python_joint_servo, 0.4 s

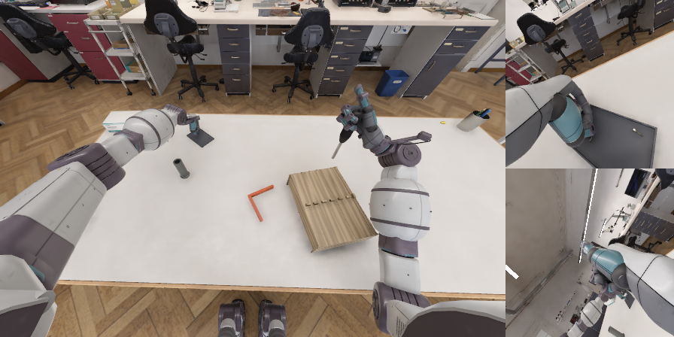R joints 24 21 15 106 119 -65 24, 603 -249 390, -17 95 27, 98 13 15, 0, tips 86 116 98, 31 46 90, 7 37 75. L joints 77 32 -69 45 56 -38 29, 954 360 1, 2 -9 -100, -99 -14 0, 0, tips 24 -50 133, 28 -66 135, 9 -56 78. Torso joints 514. Base. Camera 164 1 716, 59 1 -81, 2 -100 0
right.servo_j([0.422, 0.371, 0.263, 1.849, 2.079, -1.131, 0.414])
right.gripper.move(0.000)
right.move_thumb(0.086, 0.116, 0.098)
right.move_index(0.031, 0.046, 0.090)
right.move_middle(0.007, 0.037, 0.075)
left.servo_j([1.339, 0.553, -1.201, 0.784, 0.977, -0.661, 0.504])
left.gripper.move(0.000)
left.move_thumb(0.024, -0.050, 0.133)
left.move_index(0.028, -0.066, 0.135)
left.move_middle(0.009, -0.056, 0.078)
torso.move(0.514)
base.move(0.000, 0.000, 0.000)

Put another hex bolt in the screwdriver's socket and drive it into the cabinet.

right.servo_j([0.423, 0.375, 0.263, 1.852, 2.075, -1.131, 0.415])
right.move_thumb(0.083, 0.118, 0.099)
right.move_index(0.031, 0.046, 0.085)
right.move_middle(0.008, 0.041, 0.073)
left.servo_j([1.341, 0.562, -1.200, 0.800, 0.977, -0.675, 0.509])
left.move_thumb(0.025, -0.054, 0.131)
left.move_index(0.029, -0.064, 0.134)
